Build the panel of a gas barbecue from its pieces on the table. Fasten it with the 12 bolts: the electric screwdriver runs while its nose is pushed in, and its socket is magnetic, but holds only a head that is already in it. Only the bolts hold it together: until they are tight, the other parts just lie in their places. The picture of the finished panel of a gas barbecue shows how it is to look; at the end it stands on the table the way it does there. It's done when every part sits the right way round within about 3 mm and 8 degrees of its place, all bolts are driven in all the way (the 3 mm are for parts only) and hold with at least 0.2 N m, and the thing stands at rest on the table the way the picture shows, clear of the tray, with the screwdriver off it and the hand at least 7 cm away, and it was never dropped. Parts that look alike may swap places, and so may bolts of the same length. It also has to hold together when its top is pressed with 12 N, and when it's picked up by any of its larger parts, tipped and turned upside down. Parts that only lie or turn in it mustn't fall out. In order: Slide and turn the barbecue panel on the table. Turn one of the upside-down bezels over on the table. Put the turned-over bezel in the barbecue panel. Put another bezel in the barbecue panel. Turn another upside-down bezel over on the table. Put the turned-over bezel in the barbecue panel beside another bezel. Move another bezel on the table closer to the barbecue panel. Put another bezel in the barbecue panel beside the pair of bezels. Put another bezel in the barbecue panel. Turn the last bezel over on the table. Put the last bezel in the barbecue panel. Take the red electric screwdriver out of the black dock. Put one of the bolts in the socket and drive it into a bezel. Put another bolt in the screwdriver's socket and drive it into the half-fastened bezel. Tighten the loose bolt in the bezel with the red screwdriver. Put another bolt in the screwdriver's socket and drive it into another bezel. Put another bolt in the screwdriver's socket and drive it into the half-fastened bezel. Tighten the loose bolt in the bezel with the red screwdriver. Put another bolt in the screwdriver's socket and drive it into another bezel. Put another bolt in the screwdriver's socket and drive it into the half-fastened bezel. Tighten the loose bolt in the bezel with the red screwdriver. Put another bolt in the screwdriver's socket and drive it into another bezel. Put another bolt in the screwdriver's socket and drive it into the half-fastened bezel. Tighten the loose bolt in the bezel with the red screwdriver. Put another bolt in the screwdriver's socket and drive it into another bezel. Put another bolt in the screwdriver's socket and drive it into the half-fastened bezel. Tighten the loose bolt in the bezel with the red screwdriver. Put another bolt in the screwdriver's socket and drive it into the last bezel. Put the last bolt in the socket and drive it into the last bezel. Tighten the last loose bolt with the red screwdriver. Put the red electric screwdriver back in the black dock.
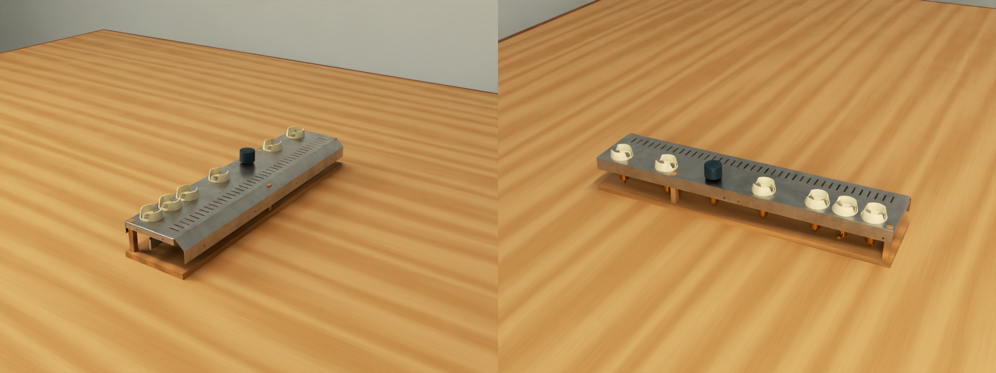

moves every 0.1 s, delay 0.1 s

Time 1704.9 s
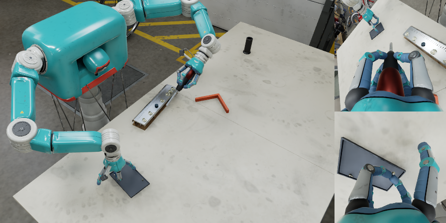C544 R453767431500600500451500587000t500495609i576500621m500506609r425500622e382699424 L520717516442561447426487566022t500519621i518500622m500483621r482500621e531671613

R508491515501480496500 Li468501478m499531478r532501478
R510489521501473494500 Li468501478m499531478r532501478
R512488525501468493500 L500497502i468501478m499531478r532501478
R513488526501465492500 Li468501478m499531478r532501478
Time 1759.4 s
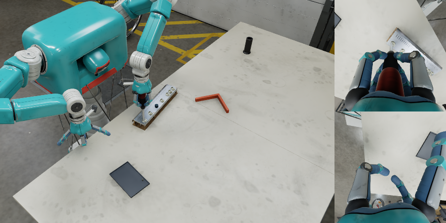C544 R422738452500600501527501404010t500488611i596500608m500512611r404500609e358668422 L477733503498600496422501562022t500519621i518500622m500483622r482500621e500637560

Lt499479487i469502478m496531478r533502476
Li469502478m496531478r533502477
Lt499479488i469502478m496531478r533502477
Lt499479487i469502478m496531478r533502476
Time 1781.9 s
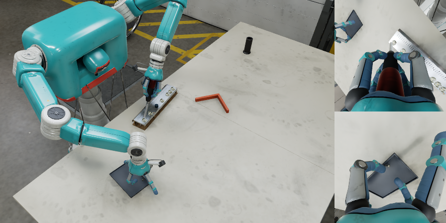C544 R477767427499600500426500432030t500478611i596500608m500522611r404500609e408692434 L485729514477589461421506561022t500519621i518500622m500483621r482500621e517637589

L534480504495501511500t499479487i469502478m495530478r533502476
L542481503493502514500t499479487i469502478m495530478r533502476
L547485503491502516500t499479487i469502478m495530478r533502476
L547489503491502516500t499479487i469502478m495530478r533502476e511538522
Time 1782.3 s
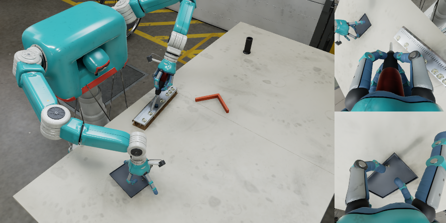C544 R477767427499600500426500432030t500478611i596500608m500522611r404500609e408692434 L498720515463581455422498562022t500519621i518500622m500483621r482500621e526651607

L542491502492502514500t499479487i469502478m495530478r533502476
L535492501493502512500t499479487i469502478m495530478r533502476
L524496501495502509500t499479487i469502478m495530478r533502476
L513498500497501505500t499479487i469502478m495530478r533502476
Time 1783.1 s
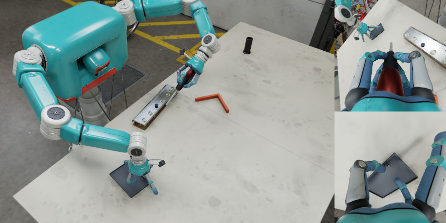C544 R477767427499600500426500432030t500478611i596500608m500522611r404500609e408692434 L520716516441561446426487566022t500519621i518500622m500483621r482500621e530669613

Lt499479487i469502478m495530478r533502476
Lt499479487i469502478m495530478r533502476
Lt499479487i469502478m495530478r533502476
Lt499479487i469502478m495530478r533502476
Lt499479487i469502478m495530478r533502476
Lt499479487i469502478m495530478r533502476
Lt499479487i469502478m495530478r533502476
Lt499479487i469502478m495530478r533502476
Lt499479487i469502478m495530478r533502476
Lt499479487i469502478m495530478r533502476
Lt499479487i469502478m495530478r533502476
Lt499479487i469502478m495530478r533502476
Lt499479487i469502478m495530478r533502476
Lt499479487i469502478m495530478r533502476
Lt499479487i469502478m495530478r533502476
Lt499479487i469502478m495530478r533502476
Lt499479487i469502478m495530478r533502476
Lt499479487i469502478m495530478r533502476
Lt499479487i469502478m495530478r533502476
Lt499479487i469502478m495530478r533502476
Lt499479487i469502478m495530478r533502476
Lt499479487i469502478m495530478r533502476
Lt499479487i469502478m495530478r533502476
Lt499479487i469502478m495530478r533502476
R499504499 Lt499479487i469502478m495530478r533502476
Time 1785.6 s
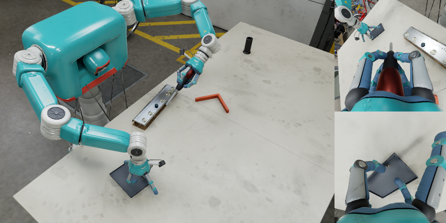C544 R477767427499600500426500432030t500478611i596500608m500522611r404500609e408692434 L520716516441561446426487566022t500519621i518500622m500483621r482500621e530669613

R498511497 Lt499479487i469502478m495530478r533502476
R498512498 Lt499479487i469502478m495530478r533502476
R499509500t500503500m500498500 Lt499479487i469502478m495530478r533502476
R499505501t500502499m500497499 Lt499479487i469502478m495530478r533502476
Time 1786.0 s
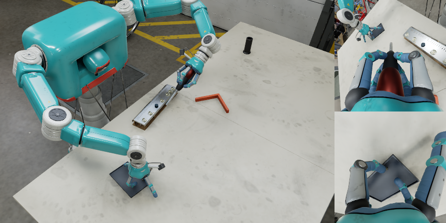C544 R477771426499600500426500432030t500478611i596500608m500522611r404500609e409694434 L520716516441561446426487566022t500519621i518500622m500483621r482500621e530669613

R498503500t500504498i497500503m500493496r504500503 Lt499479487i469502478m495530478r533502476
R497503499t500506497i495500504m500490494r505500504 Lt499479487i469502478m495530478r533502476
R497503499t500507497i495500504m500489493r505500504 Lt499479487i469502478m495530478r533502476
R496501498i495500504m500491496r505500504 Lt499479487i469502478m495530478r533502476
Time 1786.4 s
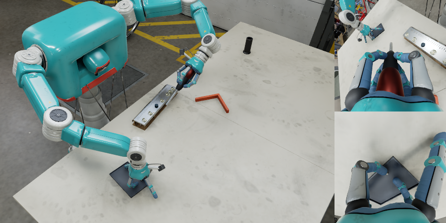C544 R477772426500600500426500432018t500484608i594500610m500515608r407500611e409695435 L520716516441561446426488566022t500519621i518500622m500483621r482500621e530669613

R495500497t500504500i495500504r505500504 Lt499479487i469502478m495530478r533502476
R494500495t500504500i495500504m500496500 Lt499479487i469502478m495530478r533502476
R494500495i496500503r504500503 Lt499479487i469502478m495530478r533502476
R496499497t500501501i499500501m500500502r503500502 Lt499479487i469502478m495530478r533502476
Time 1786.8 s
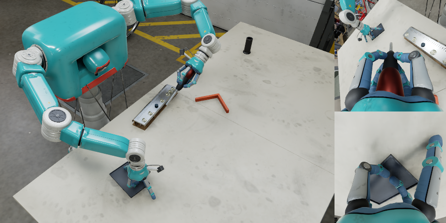C544 R476772425499600501426500432003t500490606i590500614m500507604r408500612e408695434 L520716516441561446426488566022t500519621i518500622m500483621r482500621e530669613

R498496500t500498503i501500499m500504504r499500499 Lt499479487i469502478m495530478r533502476
R500492502t500495504i505500496m500507506r496500497 Lt499479487i469502478m495530478r533502476
R501488503t500498504i506500495m500503506r495500496 Lt499479487i469502478m495530478r533502476
R500487506t500499501m500502502 Lt499479487i469502478m495530478r533502476
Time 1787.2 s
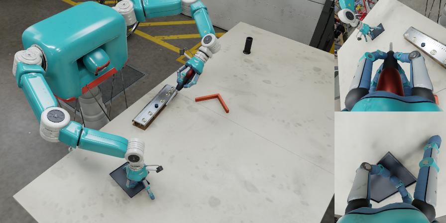C544 R475771424499600500426500432006t500489609i590500614m500509608r407500612e407694433 L520717516441561446426487566022t500519621i518500622m500483621r482500621e530669613

R497489509t500503499i502500498m500496498r501500500 Lt499479487i469502478m495530478r533502476
R497492508t500507496i498500502m500490493r503500503 Lt499479487i469502478m495530478r533502476
Rt500508495i494500505m500488492r505500504 Lt499479487i469502478m495530478r533502476
Rt500507496r505500504 Lt499479487i469502478m495530478r533502476
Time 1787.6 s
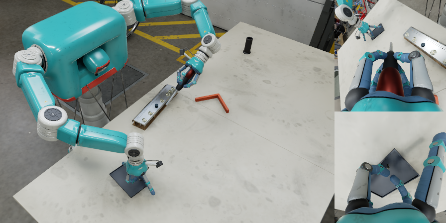C544 R475767427499600500426500432003t500491609i594500610m500507608r407500612e406692432 L520716516441561446426488566022t500519621i518500622m500483621r482500621e530669613

Ri494500504m500494497r505500504 Lt499479487i469502478m495530478r533502476
Rt500503499i495500504m500496498r505500503 Lt499479487i469502478m495530478r533502476
Rt500497504i506500495m500505505r495500496 Lt499479487i469502478m495530478r533502476
Rm500505504 Lt499479487i469502478m495530478r533502476
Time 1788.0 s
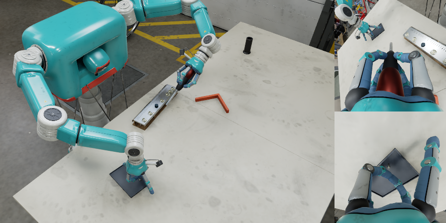C544 R475767427499600500426500432000t500494608i587500616m500504607r413500616e406692432 L520716516441561446426487566022t500519621i518500622m500483621r482500621e530669613

Ri506500495r492500494 Lt499479487i469502478m495530478r533502476
Ri504500496r495500495 Lt499479487i469502478m495530478r533502476
Lt499479487i469502478m495530478r533502476
Lt499479487i469502478m495530478r533502476
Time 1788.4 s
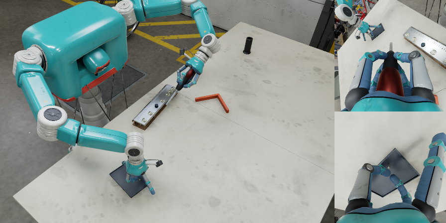C544 R475767427499600500426500432004t500492611i594500610m500508611r406500611e406692432 L520716516441561446426487566022t500519621i518500622m500483621r482500621e530669613

Rr498500498 Lt499479487i469502478m495530478r533502476
Rr498500498 Lt499479487i469502478m495530478r533502476
Rr498500498 Lt499479487i469502478m495530478r533502476
Lt499479487i469502478m495530478r533502476
Rr498500498 Lt499479487i469502478m495530478r533502476
Rr498500498 Lt499479487i469502478m495530478r533502476
Lt499479487i469502478m495530478r533502476
Lt499479487i469502478m495530478r533502476
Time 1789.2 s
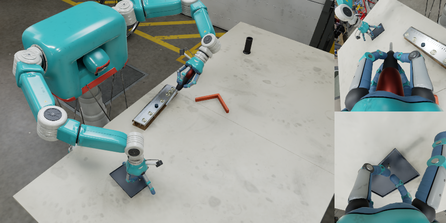C544 R475767427499600500426500432004t500491611i596500608m500509611r410500614e406692432 L520716516441561446426487566022t500519621i518500622m500483621r482500621e530669613

Lt499479487i469502478m495530478r533502476
Lt499479487i469502478m495530478r533502476
Lt499479487i469502478m495530478r533502476
Lt499479487i469502478m495530478r533502476
Lt499479487i469502478m495530478r533502476
Lt499479487i469502478m495530478r533502476
Lt499479487i469502478m495530478r533502476
Lt499479487i469502478m495530478r533502476
Lt499479487i469502478m495530478r533502476
Lt499479487i469502478m495530478r533502476
Lt499479487i469502478m495530478r533502476
Lt499479487i469502478m495530478r533502476
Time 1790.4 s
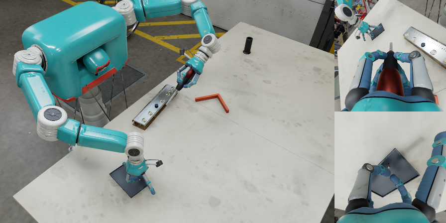C544 R475767427499600500426500432004t500491611i596500608m500509611r410500614e406692432 L520716516441561446426487566022t500519621i518500622m500483621r482500621e530669613

Lt499479487i469502478m495530478r533502476
Lt499479487i469502478m495530478r533502476
Lt499479487i469502478m495530478r533502476
Lt499479487i469502478m495530478r533502476
Lt499479487i469502478m495530478r533502476
Lt499479487i469502478m495530478r533502476
Lt499479487i469502478m495530478r533502476
Lt499479487i469502478m495530478r533502476
Lt499479487i469502478m495530478r533502476
Lt499479487i469502478m495530478r533502476
Lt499479487i469502478m495530478r533502476
Lt499479487i469502478m495530478r533502476
Lt499479487i469502478m495530478r533502476
Lt499479487i469502478m495530478r533502476
Lt499479487i469503478m495530478r533502476
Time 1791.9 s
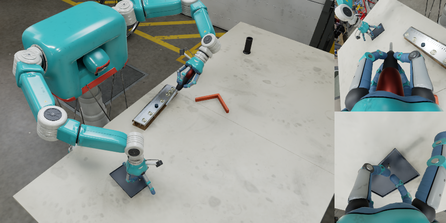C544 R475767427499600500426500432004t500491611i596500608m500509611r410500614e406692432 L520716516441561446426487566022t500519621i518500622m500483621r482500621e530669613

Lt499479487i469503478m495530478r533502476
Lt499479487i469503478m495530478r533502476
Lt499479487i469503478m495530478r533502476
Lt499479487i469503478m495530478r533502476
Lt499479487i469503478m495530478r533502476
Lt499479487i469503478m495530478r533502476
Lt499479487i469503478m495530478r533502476
Lt499479487i469503478m495530478r533502476
Lt499479488i469503478m495530479r533502476
Lt499479488i469503478m495530479r533502476
Lt499479487i469503478m495530478r533502476
Lt499479487i469503478m495530478r533502476
Lt499479487i469503478m495530478r533502476
Lt499479487i469503478m495530478r533502476
Lt499479487i469503478m495530478r533502476
Lt499479487i469503478m495530478r533502476
Lt499479487i469503478m495530478r533502476
Lt499479487i469503478m495530478r533502476
Lt499479487i469503478m495530478r533502476
Lt499479487i469503478m495530478r533502476
Lt499479488i469503478m495530479r533502476
Lt499479488i469503478m495530479r533502476
Lt499479487i469503478m495530478r533502476
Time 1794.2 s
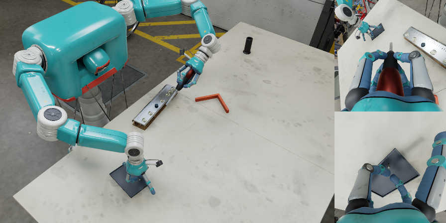C544 R475767427499600500426500432004t500491611i596500608m500509611r410500614e406692432 L520716516441561446426487566022t500519621i518500622m500483621r482500621e530669613

Lt499479487i469503478m495530478r533502476
Lt499479487i469503478m495530478r533502476
Lt499479487i469503478m495530478r533502476
Lt499479487i469503478m495530478r533502476
Lt499479488i469503478m495530479r533502476
Lt499479488i469503478m495530479r533502476
Lt499479487i469503478m495530478r533502476
Lt499479487i469503478m495530478r533502476
Lt499479487i469503478m495530478r533502476
Lt499479487i469503478m495530478r533502476
Lt499479487i469503478m495530478r533502476
Lt499479488i469503478m495530479r533502476
Lt499479488i469503478m495530479r533502476
Lt499479487i469503478m495530478r533502476
R500498500500502499500 Lt499479487i469503478m495530478r533502476
R500498500500506499500 Lt499479487i469503478m495530478r533502476
R499498501500513500500 Lt499479487i469503478m495530478r533502476
R500499501500520501500 Lt499479488i469503478m495530479r533502476
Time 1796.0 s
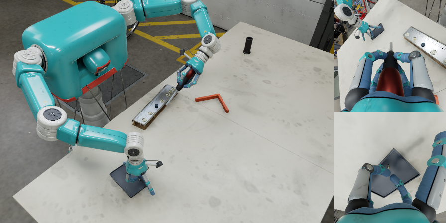C544 R475767427500600500422500437004t500491611i596500608m500509611r410500614e406692432 L520716516441561446426487566022t500519621i518500622m500483621r482500621e530669613

R501499501501527500500 Lt499479488i469503478m495530479r533502476
R501498501501532500500 Lt499479487i469503478m495530478r533502476
R501498501501535501500 Lt499479487i469503478m495530478r533502476
R502498501501536501500 Lt499479487i469503478m495530479r533502476
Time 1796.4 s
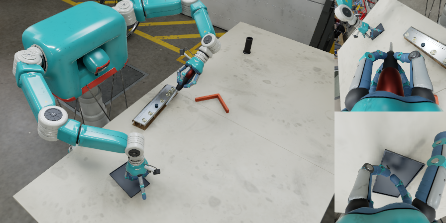C544 R475767427499600502403500476004t500491611i596500608m500509611r410500614e406692432 L520716516441561446426487566022t500519621i518500622m500483621r482500621e530669613

R502499501501536501500 Lt499479487i469503478m495530479r533502476
R501499501501536501500 Lt499479487i469503478m495530478r533502476
R501498501501536501500 Lt499479487i469503478m495530478r533502476
R501498501501536501500 Lt499479487i469503478m495530479r533502476
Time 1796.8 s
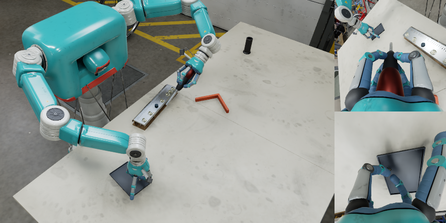C544 R476767427499600504405498530004t500491611i596500608m500509611r410500614e408693433 L520716516441561446426487566022t500519621i518500622m500483621r482500621e530669613

R501498501500535502500 Lt499479487i469503478m495530479r533502476
R501498501500535502500 Lt499479487i469503478m495530479r533502476
R502498501501536502500 Lt499479487i469503478m495530478r533502476
R502499501501536502500 Lt499479487i469503478m495530478r533502476
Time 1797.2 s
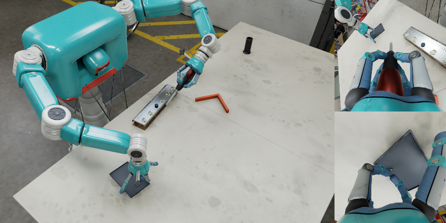C544 R477767428499600505434496575004t500491611i596500608m500509611r410500614e409693434 L520716516441561446426487566022t500519621i518500622m500483622r482500621e530669613

R501499501501533502500 Lt499479487i469503478m495530479r533502476
R500498500500529502500 Lt499479487i469503478m495530479r533502476
R500498500500522501500 Lt499479487i469503478m495530479r533502476
R500498501500514501500 Lt499479487i469503477m495530478r533502476
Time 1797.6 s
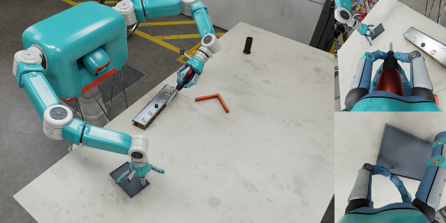C544 R478767428498600507475493597004t500491611i596500608m500509611r410500614e410693435 L520716516441561446426487566022t500519621i518500622m500483622r482500621e530669613

R500499501500507500500 Lt499479487i469503477m495530478r533502476
R500499500500503500500 Lt499479487i469503478m495530479r533502476
R499498500 Lt499479487i469503478m495530479r533503476
R499498501 Lt499479487i469503477m495530478r533503476
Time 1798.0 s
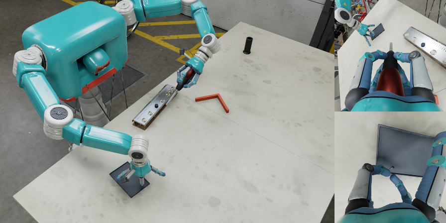C544 R478767428499600507485493599004t500491611i596500608m500509611r410500614e410693435 L520716516441561446426487566022t500519621i518500622m500483622r482500621e530669613

Lt499479487i469503478m495530478r533503476
Lt499479487i469503478m495530478r533503476
Lt499479487i469503478m495530479r533503476
Lt499479487i469503478m495530479r533503476
Lt499479487i469503478m495530479r533503476
Lt499479487i469503478m495530478r533503476
Lt499479487i469503478m495530478r533503476
Lt499479487i469503478m495530479r533503476
Lt499479487i469503478m495530479r533503476
Lt499479487i469503478m495530479r533503476
Lt499479487i469503478m495530478r533503476
Lt499479487i469503478m495530478r533503476
Lt499479487i469503478m495530479r533503476
Lt499479487i469503478m495530479r533503476
Lt499479487i469503478m495530479r533503476
Lt499479487i469503478m495530478r533503476
Lt499479487i469503478m495530478r533503476
Lt499479487i469503478m495530479r533503476
Lt499479487i469503478m495530479r533503476
Lt499479487i469503478m495530479r533503476
Lt499479487i469503478m495530478r533503476
Lt499479487i469503478m495530478r533503476
Lt499479487i469503478m495530479r533503476
Lt499479487i469503478m495530479r533503476
Lt499479487i469503478m495530479r533503476
Lt499479487i469503478m495530478r533503476
Lt499479487i469503478m495530478r533503476
Lt499479487i469503478m495530479r533503476
Lt499479487i469503478m495530479r533503476
Lt499479487i469503478m495530479r533503476
Lt499479487i469503478m495530478r533503476
Lt499479487i469503478m495530478r533503476
Lt499479487i469503478m495530479r533503476
Lt499479487i469503478m495530479r533503476
Lt499479487i469503478m495530479r533503476
Lt499479487i469503478m495530478r533503476
Lt499479487i469503478m495530478r533503476
Lt499479487i469503478m495530479r533503476
Lt499479487i469503478m495530479r533503476
Lt499479487i469503478m495530479r533503476
Lt499479487i469503478m495530478r533503476
Lt499479487i470503478m495530478r533503476
Lt499479487i470503478m495530479r533503476
Lt499479487i469503478m495530479r533503476
Lt499479487i470503478m495530479r533503476
Lt499479487i470503478m495530478r533503476
Lt499479487i470503478m495530478r533503476
Lt499479487i470503478m495530479r533503476
Lt499479487i470503478m495530479r533503476
Lt499479487i470503478m495530478r533503476
Lt499479487i470503478m495530478r533503476
Lt499479487i470503478m495530478r533503476
Lt499479487i470503478m495530479r533503476
Lt499479487i470503478m495530479r533503476
Lt499479487i470503478m495530478r533503476
Lt499479487i470503478m495530478r533503476
Lt499479487i470503478m495530478r533503476
Lt499479487i470503478m495530479r533503476
Lt499479487i470503478m495530479r533503476
Lt499479487i470503478m495530478r533503476
Lt499479487i470503478m495530478r533503476
Lt499479487i470503478m495530478r533503476
Lt499479487i470503478m495530479r533503476
